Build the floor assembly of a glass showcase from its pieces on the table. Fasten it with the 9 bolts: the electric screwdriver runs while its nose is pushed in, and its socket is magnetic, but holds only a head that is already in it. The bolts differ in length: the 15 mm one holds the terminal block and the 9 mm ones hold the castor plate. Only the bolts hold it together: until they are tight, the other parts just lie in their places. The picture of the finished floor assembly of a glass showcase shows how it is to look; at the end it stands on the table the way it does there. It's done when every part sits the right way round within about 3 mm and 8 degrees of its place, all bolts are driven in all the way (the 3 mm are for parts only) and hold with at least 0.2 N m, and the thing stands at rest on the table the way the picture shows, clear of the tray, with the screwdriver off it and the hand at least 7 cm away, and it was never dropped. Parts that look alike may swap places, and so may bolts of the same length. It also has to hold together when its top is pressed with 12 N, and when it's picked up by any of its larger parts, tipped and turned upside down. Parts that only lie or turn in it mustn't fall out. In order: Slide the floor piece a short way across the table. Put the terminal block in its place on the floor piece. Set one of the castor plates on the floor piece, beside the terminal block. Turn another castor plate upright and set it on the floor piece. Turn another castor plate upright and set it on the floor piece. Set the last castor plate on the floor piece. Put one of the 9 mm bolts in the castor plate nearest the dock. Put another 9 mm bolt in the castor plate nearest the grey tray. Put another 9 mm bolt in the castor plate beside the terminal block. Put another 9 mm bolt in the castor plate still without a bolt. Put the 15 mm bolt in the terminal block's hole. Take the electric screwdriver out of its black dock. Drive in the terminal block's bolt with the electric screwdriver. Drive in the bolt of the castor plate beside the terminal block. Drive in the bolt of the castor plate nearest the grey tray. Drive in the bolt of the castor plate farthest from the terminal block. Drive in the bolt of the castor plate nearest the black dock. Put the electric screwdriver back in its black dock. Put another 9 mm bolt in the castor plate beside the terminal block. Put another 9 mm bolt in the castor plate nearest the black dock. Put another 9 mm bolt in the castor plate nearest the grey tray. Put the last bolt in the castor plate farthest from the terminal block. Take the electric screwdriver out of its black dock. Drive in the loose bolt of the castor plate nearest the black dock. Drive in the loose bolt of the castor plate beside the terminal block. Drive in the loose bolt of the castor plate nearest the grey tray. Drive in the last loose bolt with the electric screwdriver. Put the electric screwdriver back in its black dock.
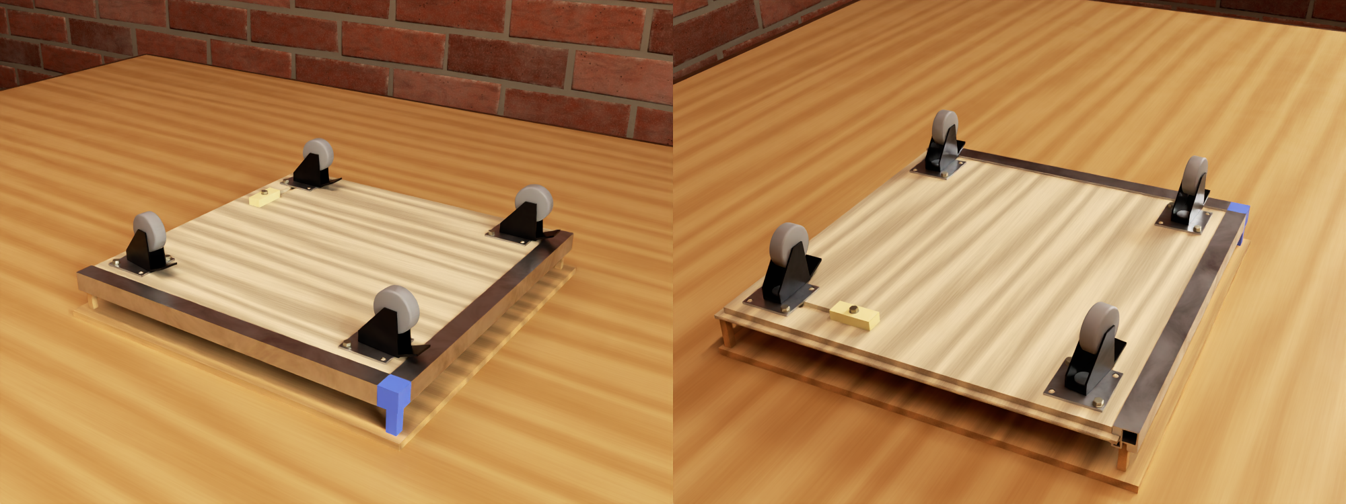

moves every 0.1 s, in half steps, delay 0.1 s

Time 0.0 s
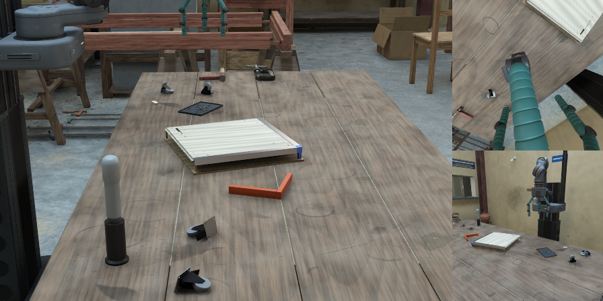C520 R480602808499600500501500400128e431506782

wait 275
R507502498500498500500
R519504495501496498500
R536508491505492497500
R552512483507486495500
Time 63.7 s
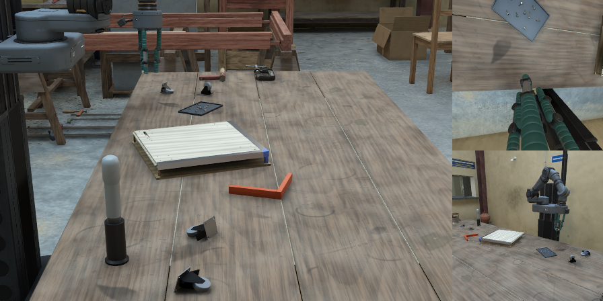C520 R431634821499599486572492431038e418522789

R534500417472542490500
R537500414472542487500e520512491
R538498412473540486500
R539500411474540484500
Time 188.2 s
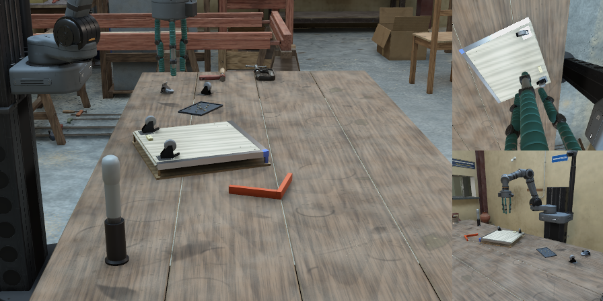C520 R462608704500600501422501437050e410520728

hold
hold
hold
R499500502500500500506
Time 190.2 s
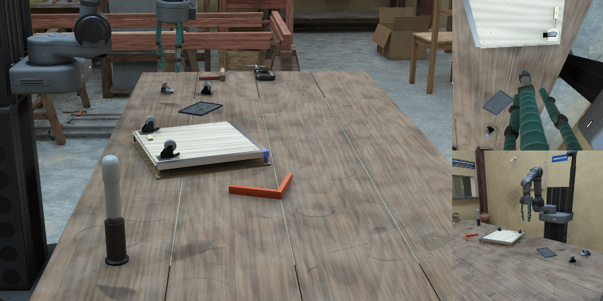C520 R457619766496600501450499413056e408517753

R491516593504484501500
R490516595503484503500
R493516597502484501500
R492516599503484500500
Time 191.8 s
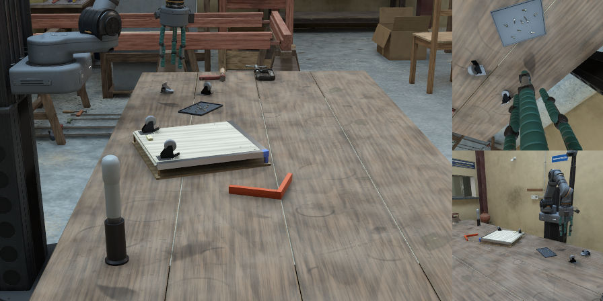C520 R448635851492600502498502400056e424529807

R491520593504484501500
R493522587504486501500
R496528574504488498500
R499536558504490498500
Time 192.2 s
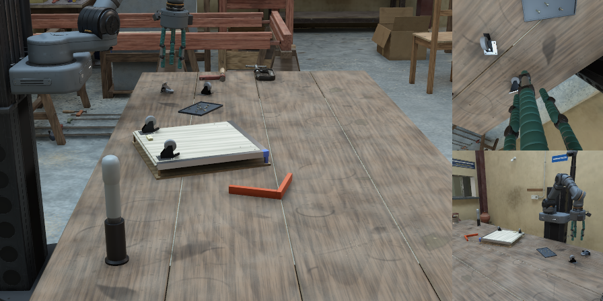C520 R446640871490600502510503400056e425538823

R500544541503492500500
R501550527
R503546513
R500538503
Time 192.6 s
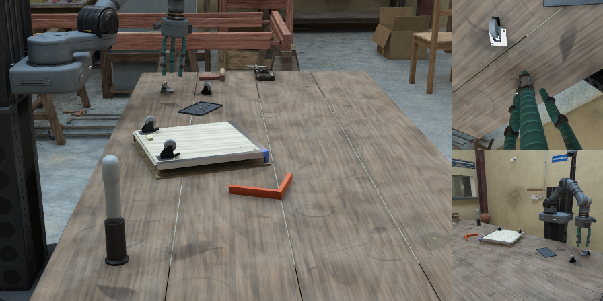C520 R445650879490600502514503401056e426546833

R500528497
R501518498
R503508500
hold
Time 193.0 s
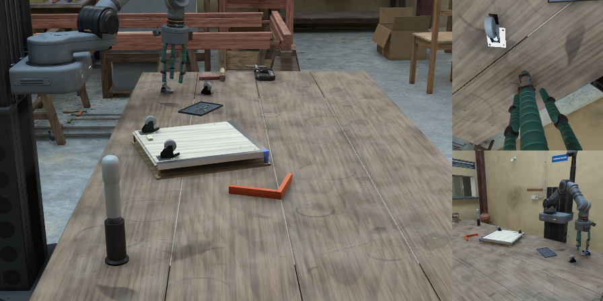C520 R445655879491600503514504401056e427549835

hold
hold
hold
R500500500500498500500
hold
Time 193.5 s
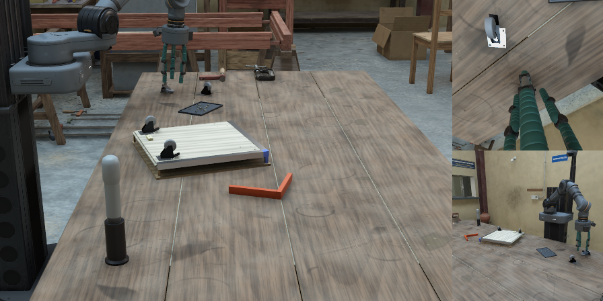C520 R446655879491600503514504401056e427549835

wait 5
R500502500
R499504502
R499510504
R498516506
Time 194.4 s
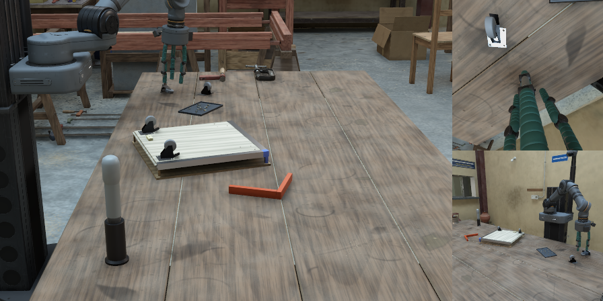C520 R446656879491600503515504401056e427550835

R498524506
R499530504
R500532503
R500530503
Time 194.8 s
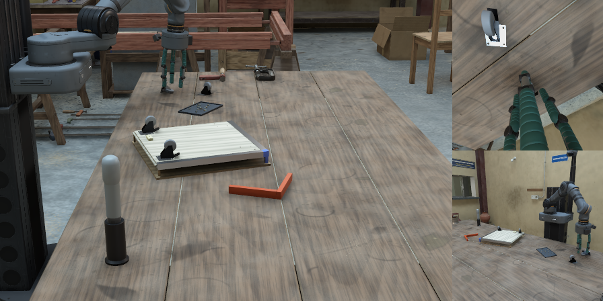C520 R445661880491600503515504401056e428553837

R499524502
R499516502
R500508500
hold
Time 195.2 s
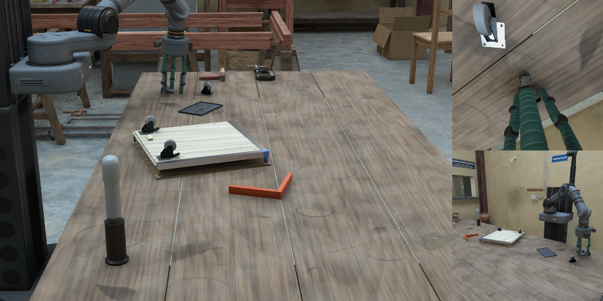C520 R445666881491600503515504401056e429556839

R500500500
hold
R500500500500500500473
hold
hold
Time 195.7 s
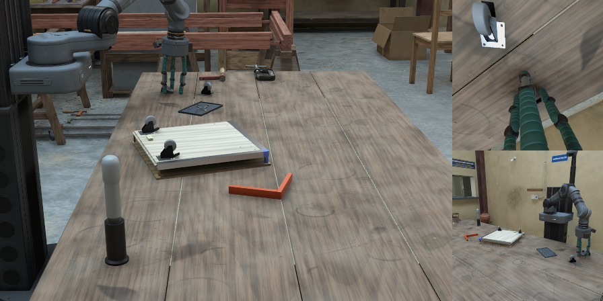C520 R445667881491600503515504401053e429556839

hold
hold
hold
hold
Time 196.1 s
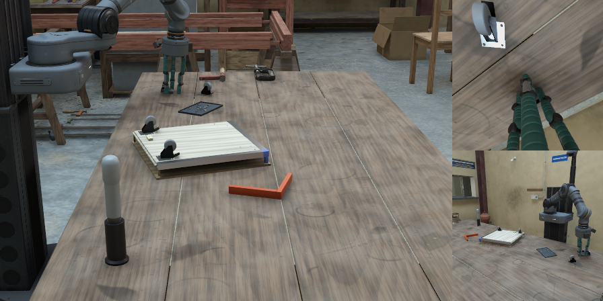C520 R445667881491600503515504401039e429556839

hold
R502500501501498498500
R502498501499496494500
R502494501498492490500e487496497
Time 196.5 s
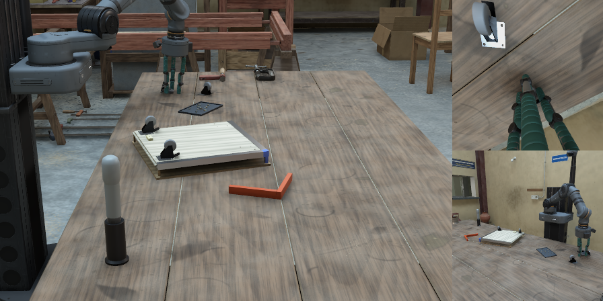C520 R445667881491600503516504401038e429556839

R499490502499486486500
R499488502497482482500
R497486503495478478500
R496486505493478474500
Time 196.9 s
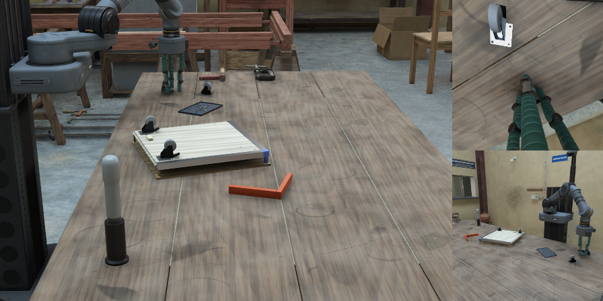C520 R445665881501600501525501403038e425554839

R497484503493480471500
R496486502494482469500
R494486501497486466500
R494488501498490465500
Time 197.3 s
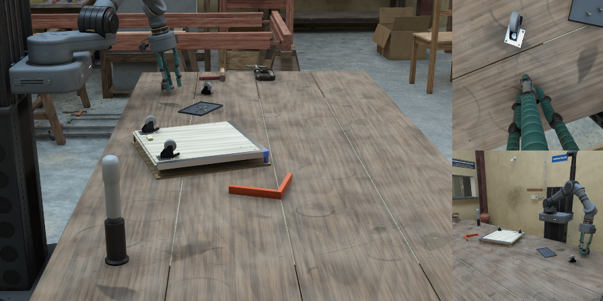C520 R445662881522597498539490409038e415550841

R494488501499492463500
R496490499498494462500
R496490502498494462500
R496490502498494462500
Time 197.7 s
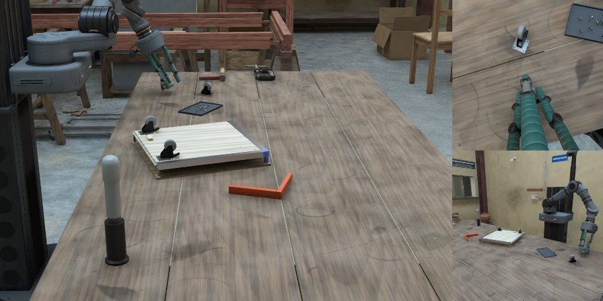C520 R444659881548588500541477412038e404550843

R496490502499494463500
R496492499499494463500
R494496501499496463500
R493498502500496462500
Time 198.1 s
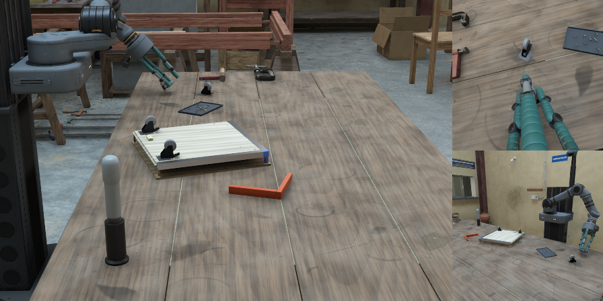C520 R443658881568574501538467414038e393557846

R493498502500496462500
R494500498501496464500
R496502499502496468500
R496502499502498476500
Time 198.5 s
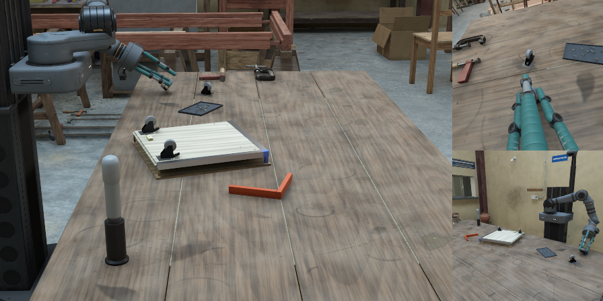C520 R442657881587549504528456415038e383569852

R496500499501498483500
R498500499500498490500
R500500500
hold
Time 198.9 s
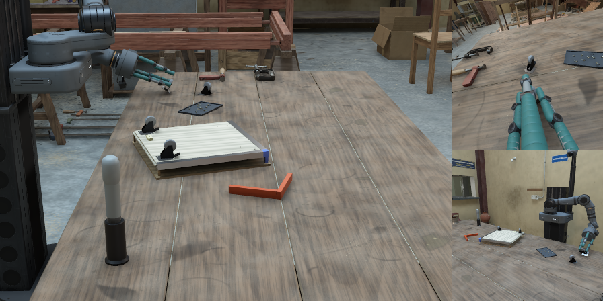C520 R442657881593536506524453415038e378576854

hold
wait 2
R501502498500502500500
R501504498
R497504500
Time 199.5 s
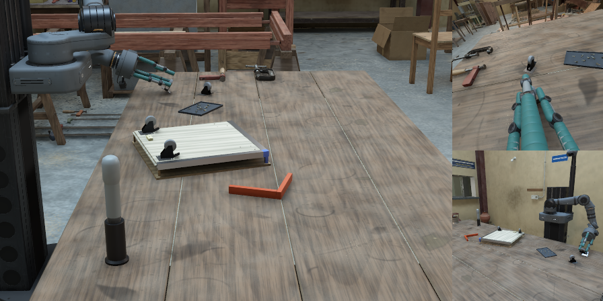C520 R442657881593536505523453415038e378577854

R494502501
R490502500
R486504499500500503500
R483504499501500506500
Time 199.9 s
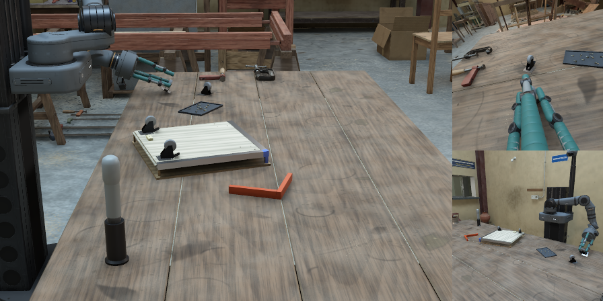C520 R441658881593535505522453415038e377577855

R482504500
R483506502499498504500
R483506502499500504500
R487504503
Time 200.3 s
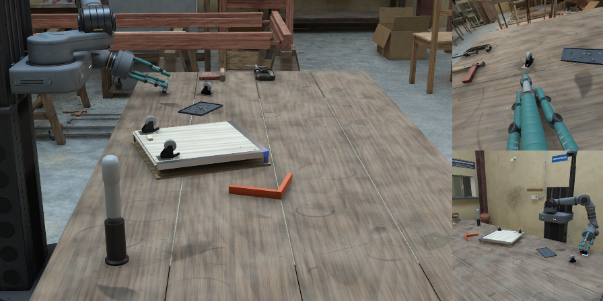C520 R438658880593537505523453415038e375577854

hold
R500500500
hold
R500500500502500501518e504502488
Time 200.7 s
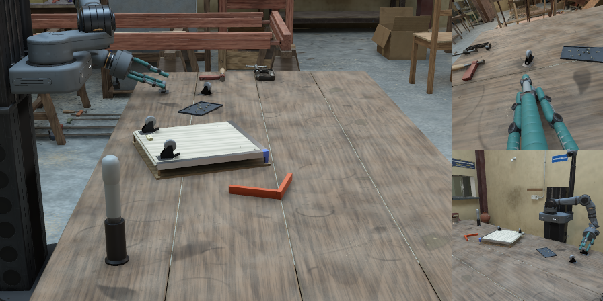C520 R436659881592539505524453415038e374576854

hold
hold
hold
hold
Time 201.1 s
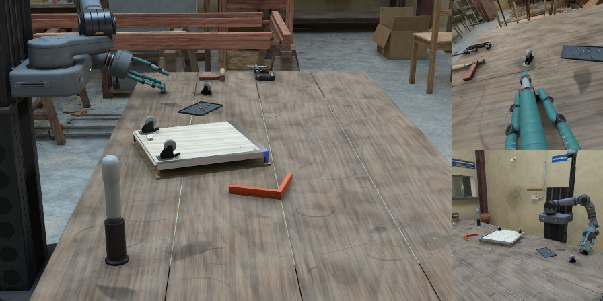C520 R436659881592539505524454415054e375576853

hold
hold
R500500500500500503500
R500500500499500507500
R503500500499500517500
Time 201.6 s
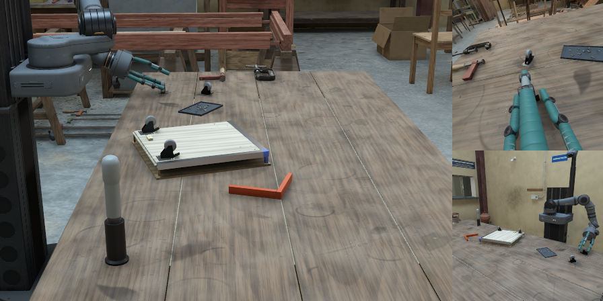C520 R436659881592540505525454414056e375576853

R502500501500500526500
R503500500500502531500
R504500501499502536500
R506502499500502538500
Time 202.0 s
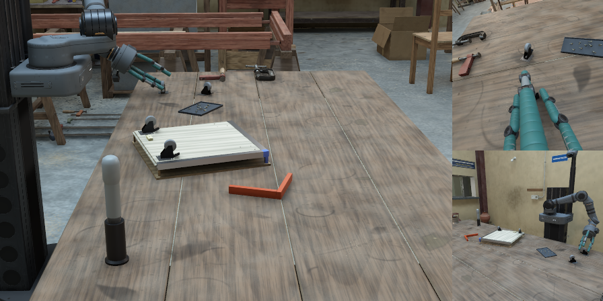C520 R436659881583555505532459414056e381567849

R507504498500504538500
R506502499500504538500
R504502501500502538500
R506502499500502538500
